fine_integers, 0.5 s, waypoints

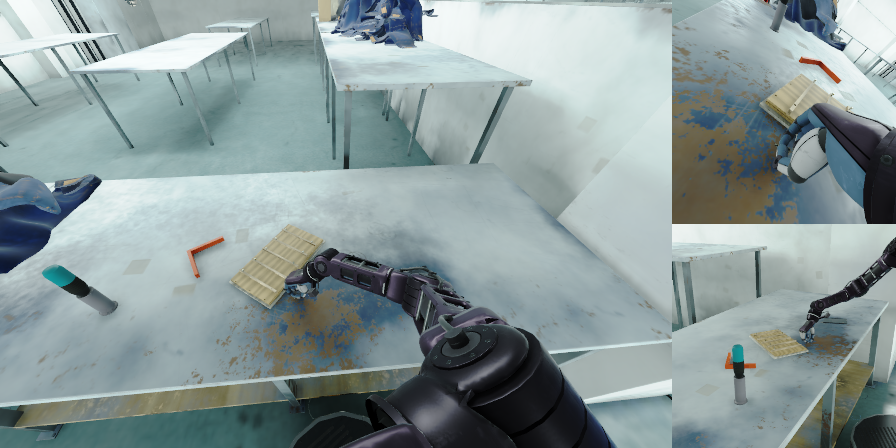R 492 -143 11, -13 18 -97, 83 56 0, 0, tips 15 33 90, 16 44 92, 6 37 58, -8 35 51, -18 34 47. Base. Head -34 44. Camera 119 -48 693, 59 -40 -70, -56 -83 0
49166,-14304,1148,-13734,-25984,-1551,0,1459,3298,9005,1584,4391,9166,568,3684,5776,-796,3476,5130,-1796,3399,4654,0,0,0,-5939,7762

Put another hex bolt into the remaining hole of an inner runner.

49199,-14253,5992,-13728,-25989,-1555,0,1480,3436,8954,1608,4244,9083,567,3687,5860,-796,3476,5230,-1796,3299,4754,2,-2,-1,-5943,7761
